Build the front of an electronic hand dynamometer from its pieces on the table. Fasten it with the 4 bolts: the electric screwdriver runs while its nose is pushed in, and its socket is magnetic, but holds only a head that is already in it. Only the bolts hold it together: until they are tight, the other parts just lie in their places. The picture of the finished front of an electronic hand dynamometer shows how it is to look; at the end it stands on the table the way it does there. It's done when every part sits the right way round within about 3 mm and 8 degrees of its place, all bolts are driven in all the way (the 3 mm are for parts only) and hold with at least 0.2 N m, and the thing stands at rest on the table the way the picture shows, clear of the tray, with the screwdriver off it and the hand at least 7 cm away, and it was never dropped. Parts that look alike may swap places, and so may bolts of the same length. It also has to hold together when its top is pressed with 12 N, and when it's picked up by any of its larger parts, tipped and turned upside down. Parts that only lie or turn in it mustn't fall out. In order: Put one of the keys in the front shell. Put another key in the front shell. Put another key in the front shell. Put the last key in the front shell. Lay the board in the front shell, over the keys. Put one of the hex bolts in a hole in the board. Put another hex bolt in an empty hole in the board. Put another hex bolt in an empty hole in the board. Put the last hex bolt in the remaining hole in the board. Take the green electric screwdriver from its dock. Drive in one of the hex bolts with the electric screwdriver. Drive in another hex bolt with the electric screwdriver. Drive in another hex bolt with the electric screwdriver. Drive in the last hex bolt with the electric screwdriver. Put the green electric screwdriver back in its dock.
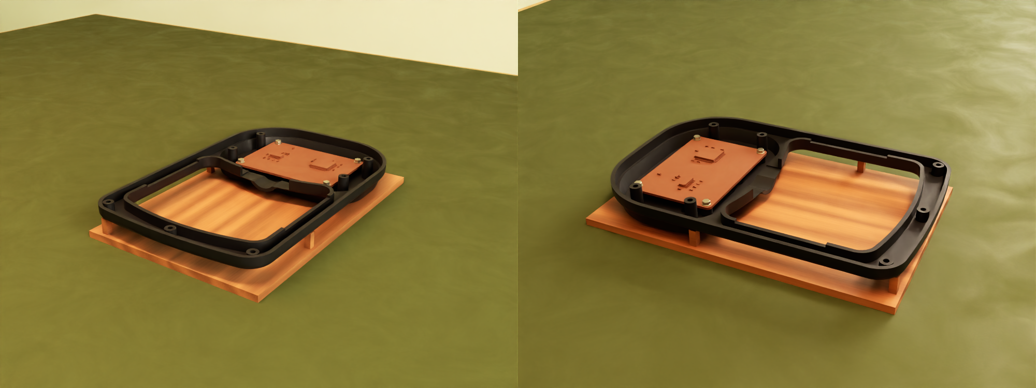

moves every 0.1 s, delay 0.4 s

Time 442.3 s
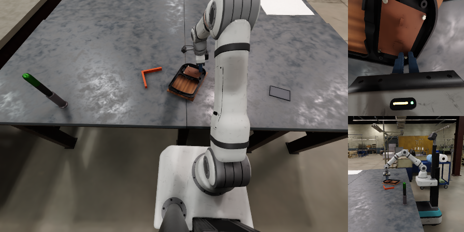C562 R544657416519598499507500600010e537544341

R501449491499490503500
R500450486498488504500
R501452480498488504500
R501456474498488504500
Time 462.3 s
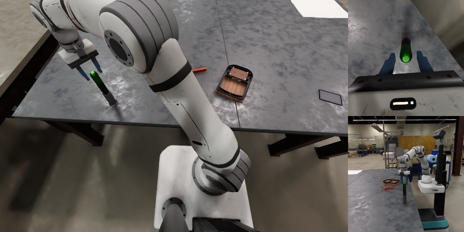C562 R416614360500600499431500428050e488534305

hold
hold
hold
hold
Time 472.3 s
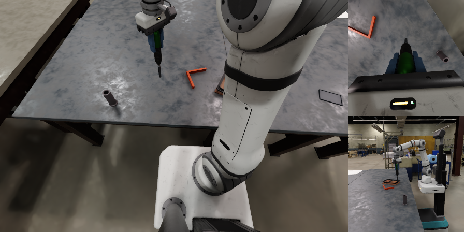C562 R494590375499600500431499428030e529514291

R554502512
R554501512
R554500512
R554500512
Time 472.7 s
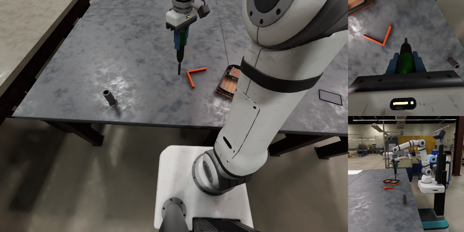C562 R514591379499600500431499428030e535513290

R555501512500500499500
R555502512
R555501512
R555501512
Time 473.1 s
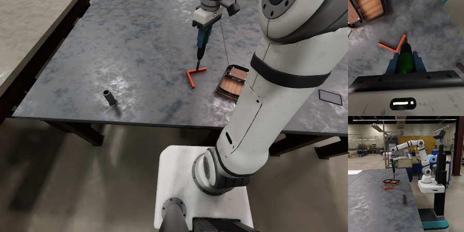C562 R537591384499600500431499428030e539514293

R556501512
R556502512
R556503511
R554506511
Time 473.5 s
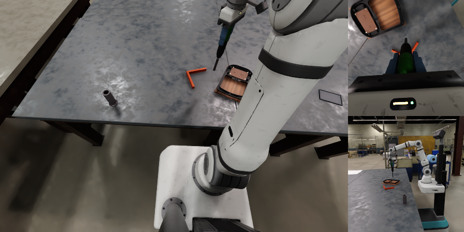C562 R560592389499600500431499428030e545516299

R553510511
R551516511
R548522510
R540529508
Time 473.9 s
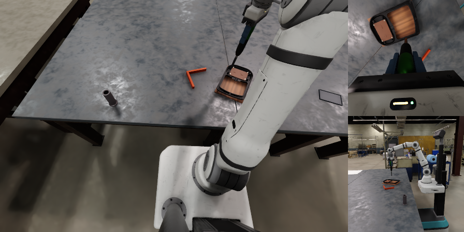C562 R583594393499600500431499428030e554520306

R530534507
R518533505
R509528503
R503519500
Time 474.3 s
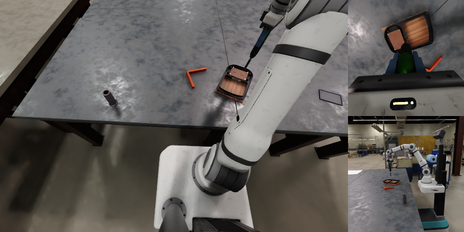C562 R603603397499600500431499428030e564526315

R501511500
R500505500
hold
hold
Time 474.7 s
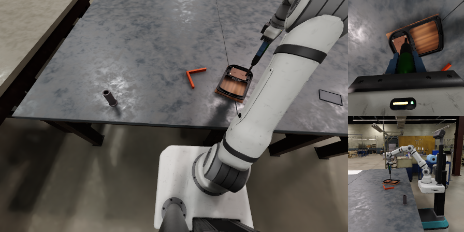C562 R608616398500600500431500428030e568530319

hold
hold
hold
hold
hold
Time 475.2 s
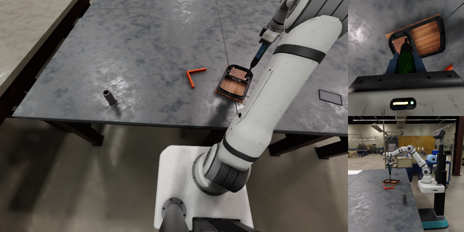C562 R608617398500600500431500428030e568530320

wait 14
R500500499
R501501498
R502501497
R503501498
R502501499
R501501499
R500501499
hold
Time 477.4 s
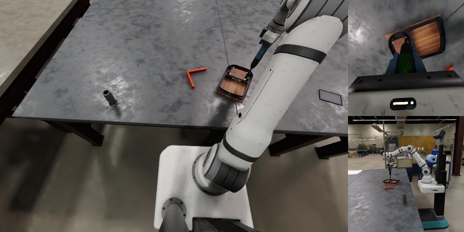C562 R609618398500600500431500428030e568530319

R500500500
R500500500
hold
R500500499
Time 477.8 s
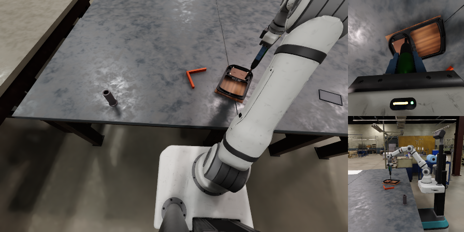C562 R609619397500600500431500428030e568530319

hold
hold
R500499500
hold
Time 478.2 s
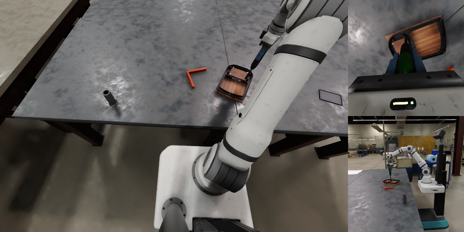C562 R609620397500600500431500428030e569531320

hold
hold
hold
hold
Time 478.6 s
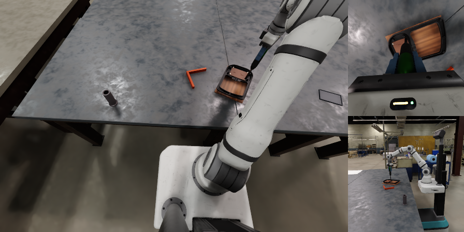C562 R610620397500600500431500428030e569531320

R500502500
R500504500
R500507500
R500508500
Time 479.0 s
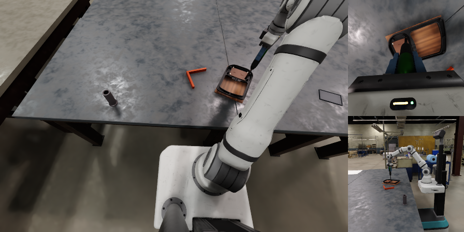C562 R610620397500600500431500428030e569531320

hold
hold
hold
R500506499
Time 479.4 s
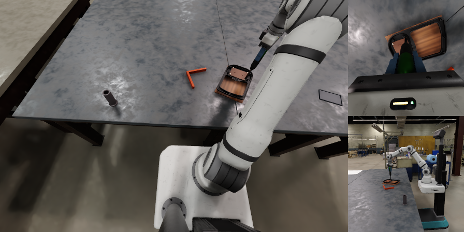C562 R610621398500600500431500428030e569531320

hold
hold
R500506500
hold
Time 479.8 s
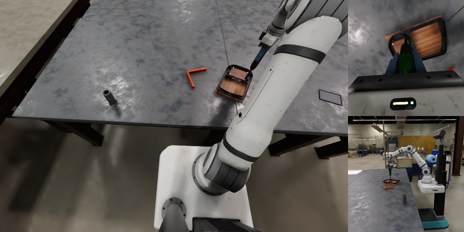C562 R610621398500600500431500428030e569531320

R500507500
hold
hold
hold
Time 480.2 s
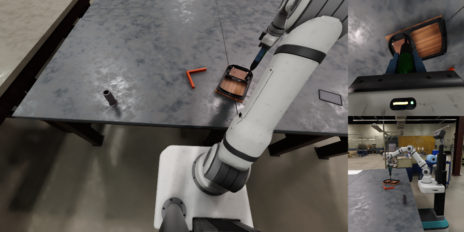C562 R610621398500600500431500428030e569531320

hold
hold
hold
hold
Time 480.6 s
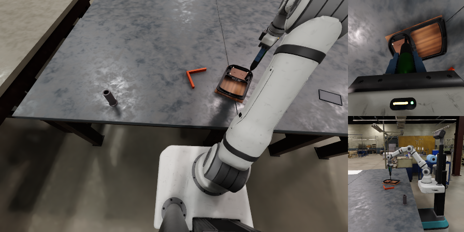C562 R610621398500600500431500428030e569531320

hold
hold
hold
R500507500
